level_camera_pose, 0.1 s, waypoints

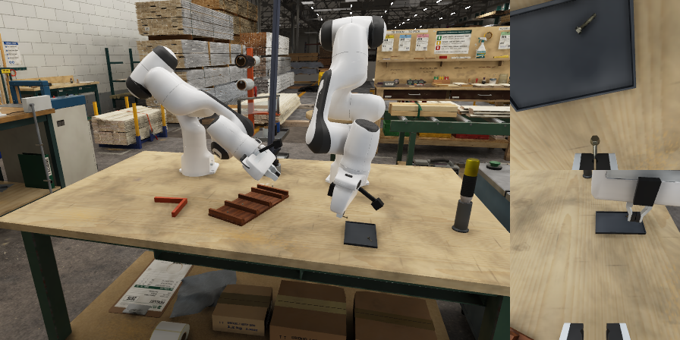R 64 387 1115, 75 63 -20, -26 0 -97, 18. L 257 460 967, -19 98 5, -47 -5 -88, 2. Camera 538, -1 31 95, 100 2 0
R516597529575563480474500403018 L564615492481598505453495412002

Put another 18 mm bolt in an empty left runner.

L561614495475597507430487430000
